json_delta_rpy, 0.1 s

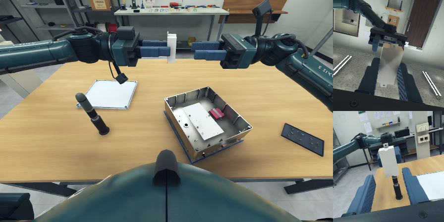R 439 -82 369, 0 100 0, 100 0 0, 44. L 442 2 373, 0 -100 -1, 100 0 0, 29. Base. Head 0 48. Camera 108 0 498, 67 0 -74, 0 -100 0

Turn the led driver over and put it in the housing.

{"left": {"position": {"x": -0.8, "y": -0.7, "z": 0.6}, "rotation": {"roll": -0.2, "pitch": -0.1, "yaw": -0.2}, "grip": 0.16}}
